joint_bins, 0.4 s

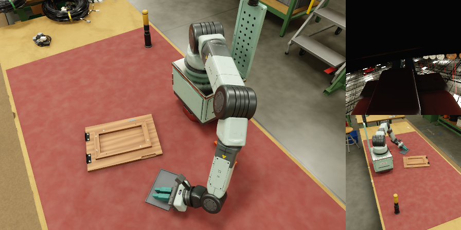R joints -68 82 -13 76 -50 65 -29, 402 278 781, 60 -67 -44, 75 66 0, 13. Camera 552 655 1690, -33 -57 -76, -86 51 -1

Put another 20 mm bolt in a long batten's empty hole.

128 128 128 128 128 128 128 0
